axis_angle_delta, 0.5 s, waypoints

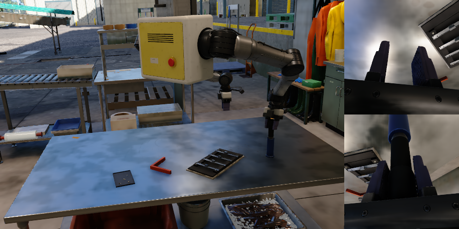R 512 -219 179, -26 0 -96, -1 -100 1, 35. L 495 72 246, 0 0 -100, -73 -69 0, 36. Base. Camera -1060 -1007 819, 68 67 -31, 69 -72 -5

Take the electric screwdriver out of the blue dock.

right position: 0.0 0.0 1.8; rotation: 0.61 -0.54 0.58 0.9; gripper: 0.0
left position: -4.8 1.1 -1.5; rotation: 0.54 0.40 0.74 0.5; gripper: 1.0
